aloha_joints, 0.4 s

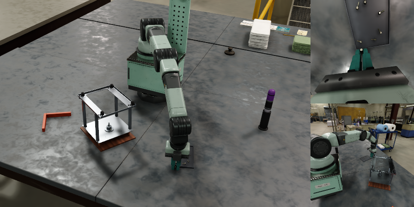R joints -32 84 3 37 -2 64 15, 535 322 19, -10 -5 -99, -32 95 -1, 10. Camera 1627 648 1026, -79 -31 -53, -39 92 4
[-0.561, 1.471, 0.053, 0.652, -0.042, 1.124, 0.267, 0.11]

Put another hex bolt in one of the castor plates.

[-0.617, 1.236, -0.022, 1.190, -0.082, 0.541, 0.358, 0.11]
